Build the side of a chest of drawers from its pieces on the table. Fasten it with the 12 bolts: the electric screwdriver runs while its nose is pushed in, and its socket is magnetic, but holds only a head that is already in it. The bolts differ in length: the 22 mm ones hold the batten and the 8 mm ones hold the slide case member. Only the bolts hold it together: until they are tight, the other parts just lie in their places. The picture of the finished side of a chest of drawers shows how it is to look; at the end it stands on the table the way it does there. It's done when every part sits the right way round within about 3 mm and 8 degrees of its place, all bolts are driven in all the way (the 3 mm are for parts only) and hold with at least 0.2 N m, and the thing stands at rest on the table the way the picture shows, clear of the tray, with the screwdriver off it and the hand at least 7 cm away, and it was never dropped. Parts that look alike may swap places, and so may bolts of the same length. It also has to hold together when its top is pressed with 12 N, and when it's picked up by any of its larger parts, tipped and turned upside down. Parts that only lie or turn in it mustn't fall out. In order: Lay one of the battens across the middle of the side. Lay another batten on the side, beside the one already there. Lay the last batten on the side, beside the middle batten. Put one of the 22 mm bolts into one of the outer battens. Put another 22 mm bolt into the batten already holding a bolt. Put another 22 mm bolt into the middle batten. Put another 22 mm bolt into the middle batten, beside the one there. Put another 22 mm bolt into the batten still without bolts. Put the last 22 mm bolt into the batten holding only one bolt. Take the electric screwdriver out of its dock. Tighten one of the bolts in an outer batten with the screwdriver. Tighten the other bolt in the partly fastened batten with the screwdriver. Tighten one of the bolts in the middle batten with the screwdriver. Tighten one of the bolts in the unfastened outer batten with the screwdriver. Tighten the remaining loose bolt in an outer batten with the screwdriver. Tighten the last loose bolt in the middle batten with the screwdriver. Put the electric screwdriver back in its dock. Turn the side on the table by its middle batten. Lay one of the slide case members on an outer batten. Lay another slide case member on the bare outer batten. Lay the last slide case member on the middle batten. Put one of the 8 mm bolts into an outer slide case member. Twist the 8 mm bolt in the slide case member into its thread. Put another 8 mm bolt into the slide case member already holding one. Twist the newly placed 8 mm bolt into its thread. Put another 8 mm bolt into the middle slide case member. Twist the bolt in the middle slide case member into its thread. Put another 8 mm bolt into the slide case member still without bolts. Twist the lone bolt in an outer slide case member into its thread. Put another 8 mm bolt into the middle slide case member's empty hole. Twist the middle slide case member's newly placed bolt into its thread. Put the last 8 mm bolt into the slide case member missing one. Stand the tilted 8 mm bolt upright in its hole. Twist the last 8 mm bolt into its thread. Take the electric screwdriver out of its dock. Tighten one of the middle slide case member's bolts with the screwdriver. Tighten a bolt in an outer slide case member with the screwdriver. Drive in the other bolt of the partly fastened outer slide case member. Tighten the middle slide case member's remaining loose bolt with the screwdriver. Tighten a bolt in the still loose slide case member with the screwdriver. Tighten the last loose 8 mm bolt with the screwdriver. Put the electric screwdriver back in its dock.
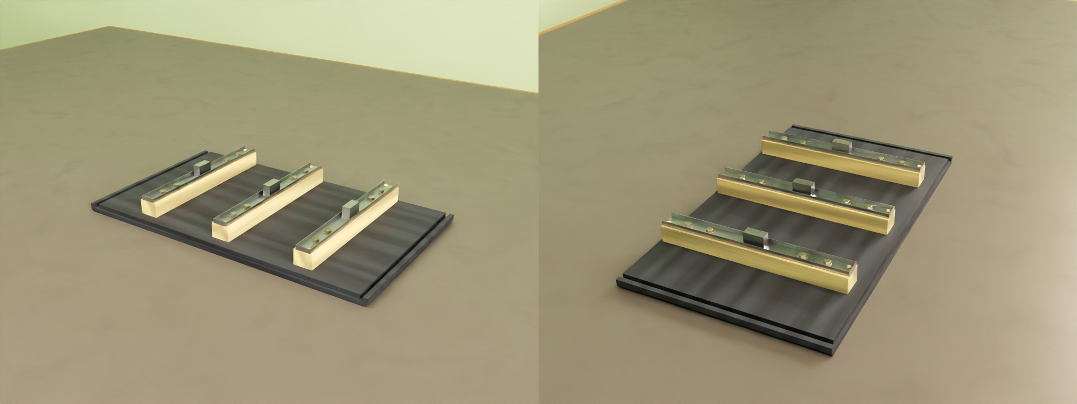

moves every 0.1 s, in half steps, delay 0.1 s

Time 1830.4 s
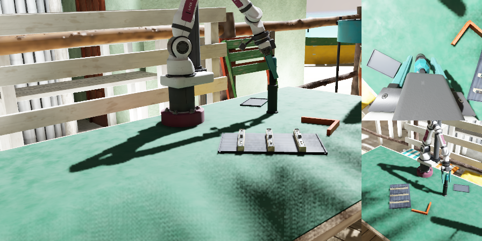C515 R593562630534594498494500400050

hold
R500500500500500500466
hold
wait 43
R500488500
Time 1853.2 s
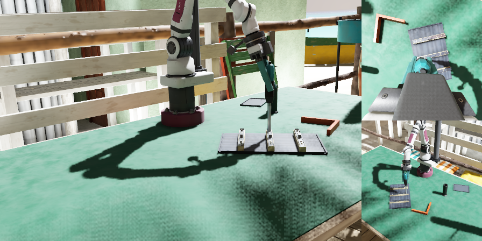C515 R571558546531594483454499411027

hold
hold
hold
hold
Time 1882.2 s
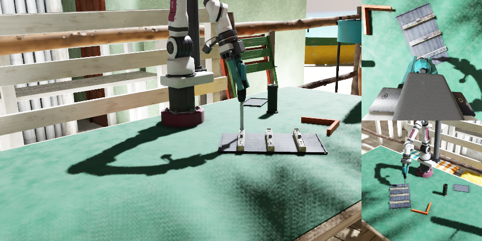C515 R549556548528593478439499420027

hold
hold
hold
hold
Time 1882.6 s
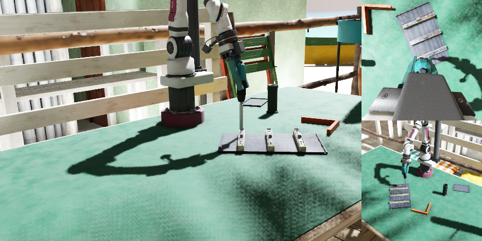C515 R549557549528594479440500420027

hold
hold
hold
hold
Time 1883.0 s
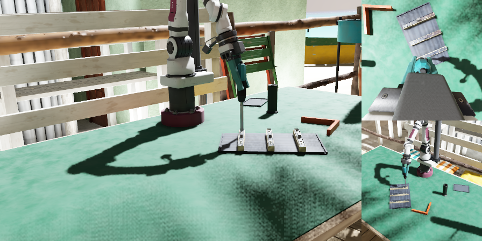C515 R549557549528594479439500420027

hold
hold
hold
hold
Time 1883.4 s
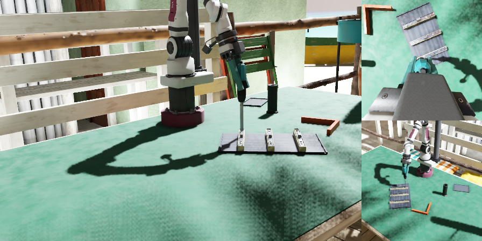C515 R549557549528594479439500420027

hold
hold
hold
hold
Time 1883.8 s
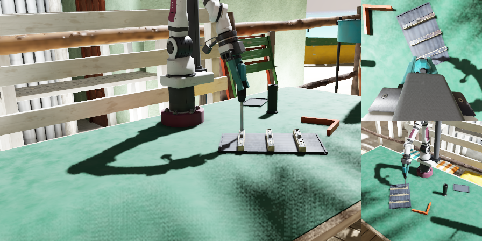C515 R549557549528594479439500420027

R500504500
R500506500
R500508500
hold
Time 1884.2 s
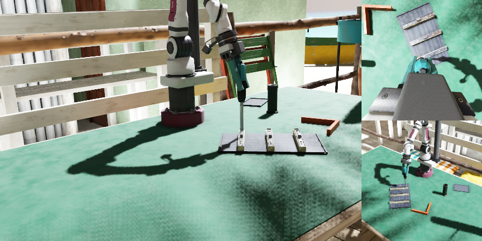C515 R549557549528593479439500420027

R502506500
R502508500
hold
R500506500
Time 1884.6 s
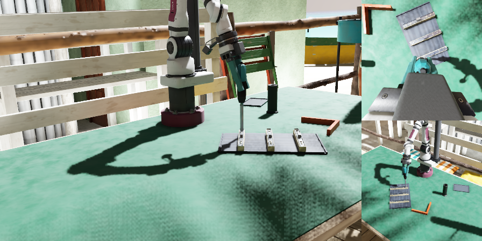C515 R549557549528594479439500420027

R500506498
hold
R500506500
hold
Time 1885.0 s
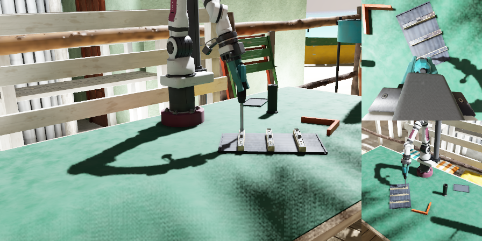C515 R549558549528594479439500420027

hold
hold
hold
R500506500
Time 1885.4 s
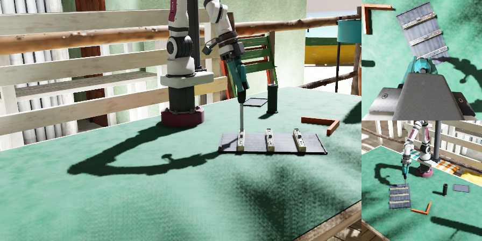C515 R549558549528594479439500420027

hold
hold
R500506500
hold
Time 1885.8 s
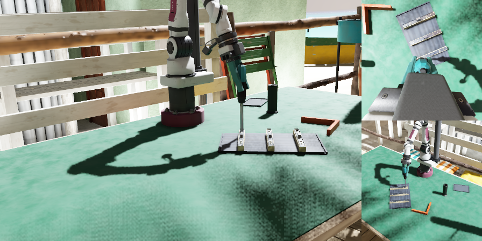C515 R549558549528594479439500420027

hold
hold
R500506498
hold
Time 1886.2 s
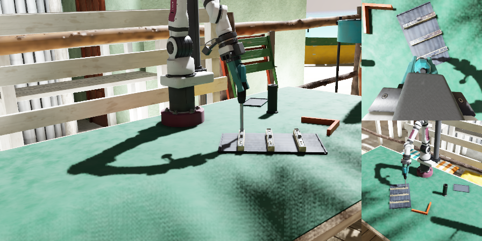C515 R549558549528593479440500420027

hold
R500506500
hold
hold
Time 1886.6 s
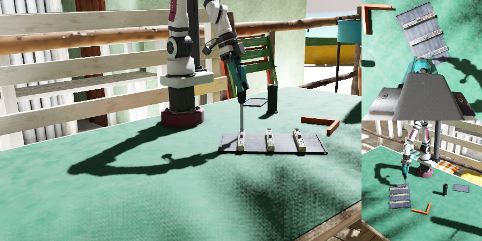C515 R549558549528594479439500420027

hold
hold
hold
hold
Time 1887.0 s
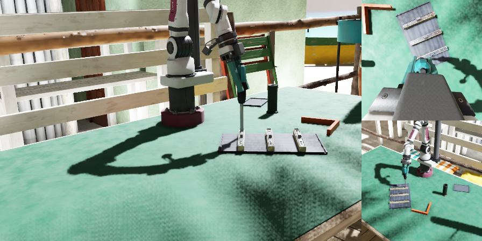C515 R549558549528594479439500420027

hold
hold
hold
hold
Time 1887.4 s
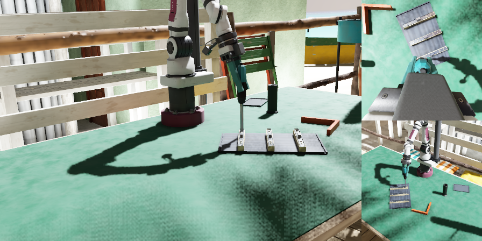C515 R549558549528594479439500420027

hold
hold
hold
hold
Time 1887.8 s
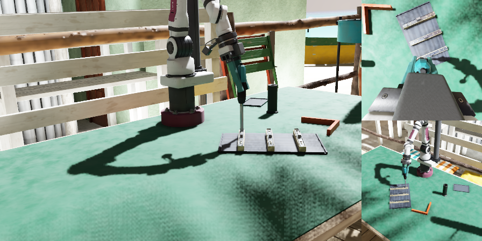C515 R549558549528594479439500420027

hold
hold
hold
R500504498
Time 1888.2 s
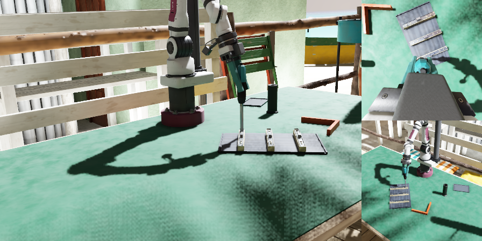C515 R549558549528594479439500420027

R499502492502500500500
R499500486508500499500
R497500476514500499500
R497504468518500496500
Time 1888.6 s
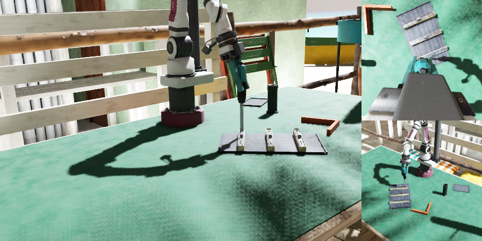C515 R549557547529594483440504420027

R496508462520500496500
R496510458522502496500
R496512458521502494500
R494512460519502494500
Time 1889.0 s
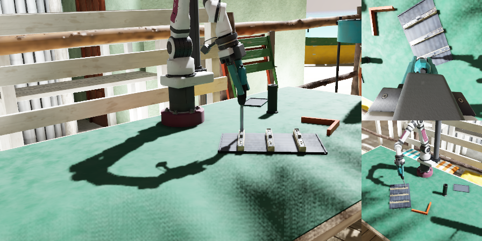C515 R548558541531595502440521423027

R494512464517502494500
R497510470513502495500
R500508478508500495500
R500506486502500498500
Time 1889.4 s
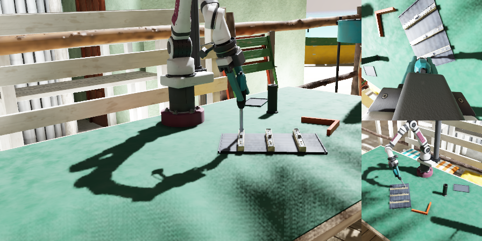C515 R547560534534592518441536428027

R499504494500502498500
hold
hold
hold
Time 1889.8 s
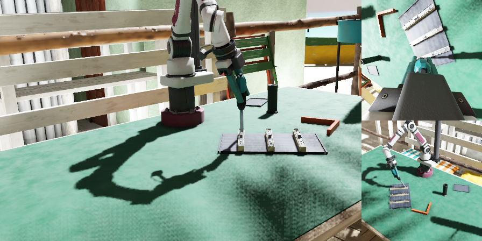C515 R546561532535591522441540430027

hold
hold
hold
hold
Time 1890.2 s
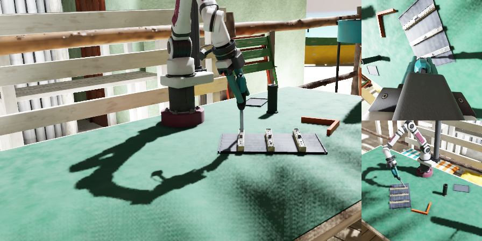C515 R546561532535591522441539430027

hold
hold
hold
hold
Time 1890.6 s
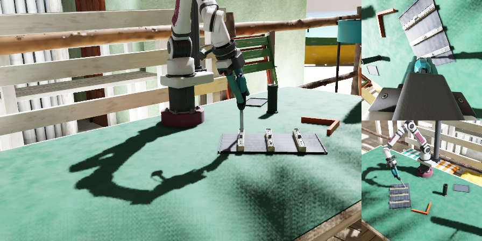C515 R546561532535591522441539430027

hold
hold
hold
hold
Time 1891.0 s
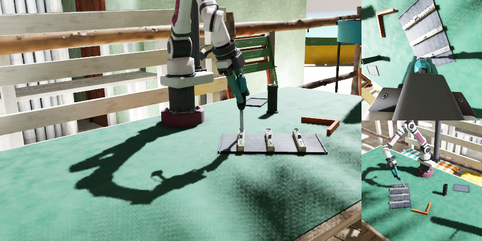C515 R546561532535591521441539430027

hold
hold
hold
hold
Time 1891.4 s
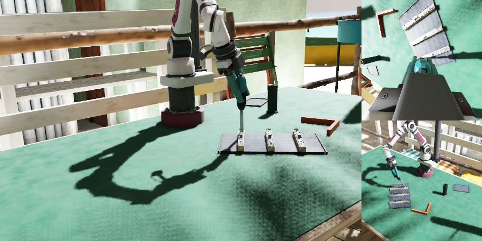C515 R546561532535591521441539430027

hold
hold
hold
hold
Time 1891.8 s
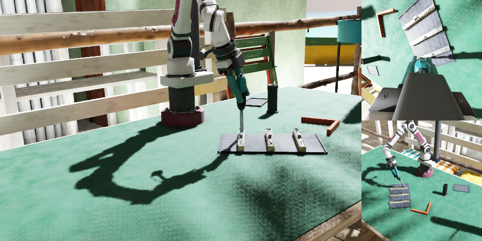C515 R546561532535591521441539430027

hold
hold
hold
hold
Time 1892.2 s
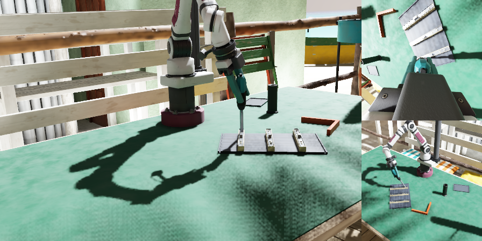C515 R546561532535591521441539430027

hold
hold
hold
hold
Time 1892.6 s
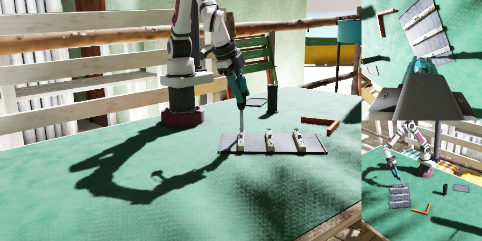C515 R546561532535591521441539430027

hold
hold
hold
hold
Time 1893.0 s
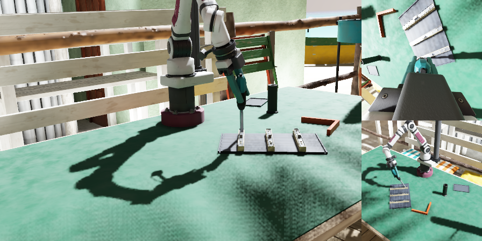C515 R546561532535591521441539430027

hold
hold
hold
hold
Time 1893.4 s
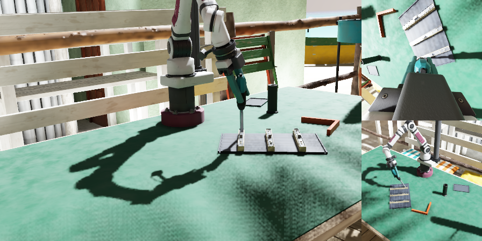C515 R546561532535591521441539430027

hold
hold
hold
hold
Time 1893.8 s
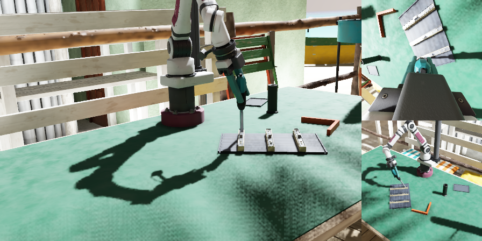C515 R546561532535591521441539430027

hold
hold
hold
hold
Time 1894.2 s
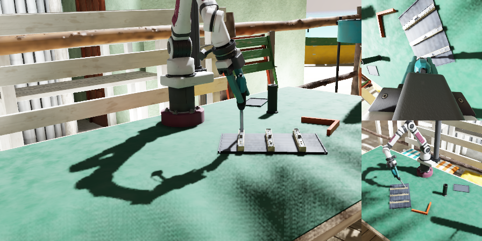C515 R546561532535591521441539430027

hold
hold
hold
hold
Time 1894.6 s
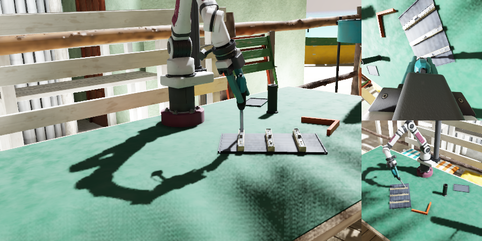C515 R546561532535591521441539430027

hold
hold
hold
hold
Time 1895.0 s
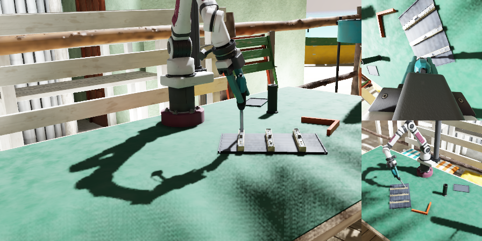C515 R546561532535591521441539430027

hold
hold
hold
hold
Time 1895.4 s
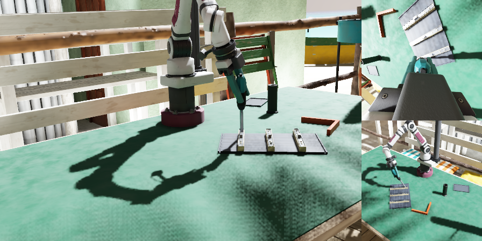C515 R546561532535591521441539430027

hold
hold
hold
hold
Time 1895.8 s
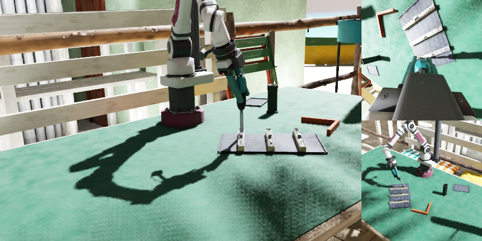C515 R546561532535591521441539430027

hold
hold
hold
hold
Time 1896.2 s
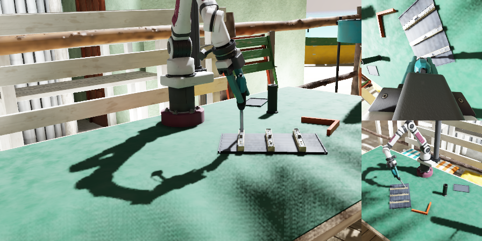C515 R546561532535591521441539430027

hold
hold
hold
hold
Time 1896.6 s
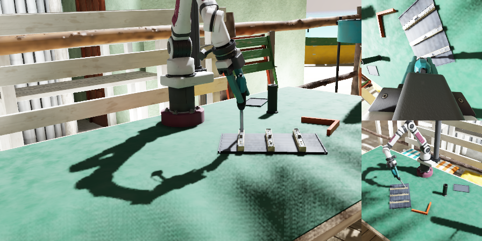C515 R546561532535591521441539430027

hold
hold
hold
hold
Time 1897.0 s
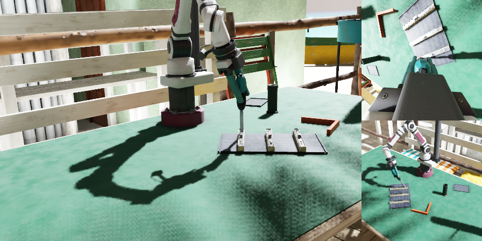C515 R546561532535591521441539430027

hold
hold
hold
hold
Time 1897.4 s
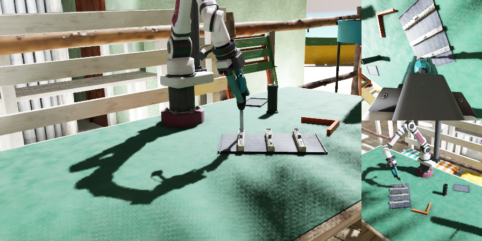C515 R546561532535591521441539430027

hold
hold
hold
hold
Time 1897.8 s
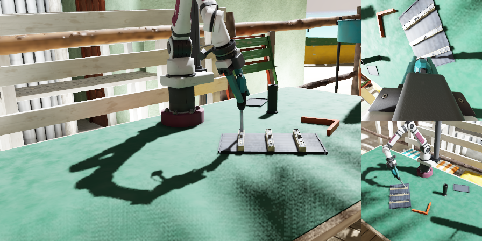C515 R546561532535591521441539430027

hold
hold
hold
hold
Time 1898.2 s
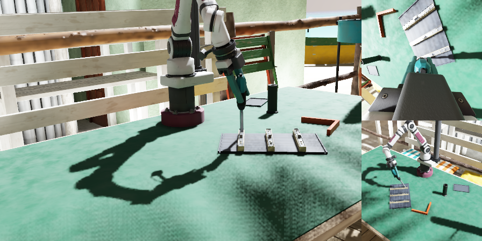C515 R546561532535591521441539430027

hold
hold
hold
hold
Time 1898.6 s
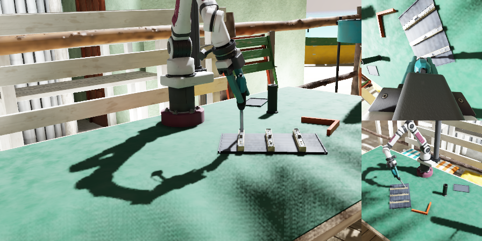C515 R546561532535591521441539430027

hold
hold
hold
hold
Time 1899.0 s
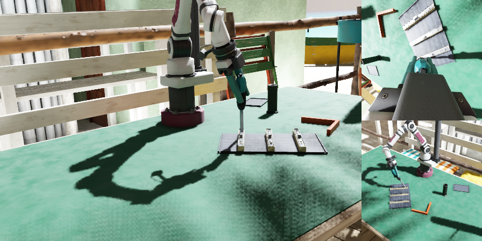C515 R546561532535591521441539430027

hold
hold
hold
hold
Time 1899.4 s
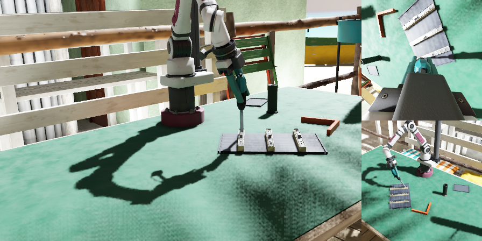C515 R546561532535591521441539430027

hold
hold
hold
hold
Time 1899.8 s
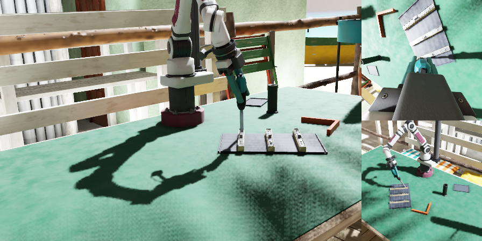C515 R546561532535591521441539430027

hold
hold
hold
hold
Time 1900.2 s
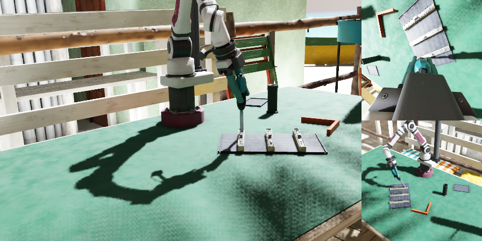C515 R546561532535591521441539430027

hold
hold
hold
R502500498
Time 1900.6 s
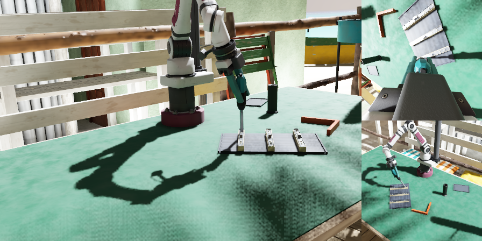C515 R546561532535591521441539430027

R501488492494500501500
R500476484490504501500
R495466474482510504500
R492462465473514509500
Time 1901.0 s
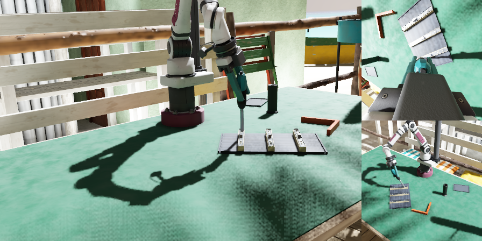C515 R547559531535592519441537429027

R492466459463518512500
R491476457459520512500
R494488460463520510500
R497496468471516507500
